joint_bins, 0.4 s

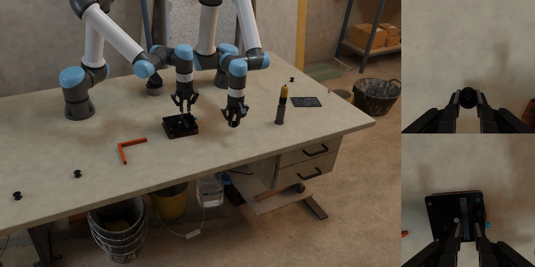R joints 40 16 109 125 90 -131, 384 30 868, 0 0 -100, 16 99 0, 23. L joints 8 14 120 134 90 3, 521 219 824, -1 1 -100, -9 -100 -1, 26. Camera 1672 -469 1715, -74 33 -59, 40 91 1

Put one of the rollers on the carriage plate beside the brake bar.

92 106 154 132 127 123 96 165 124 117 113 128 165 1
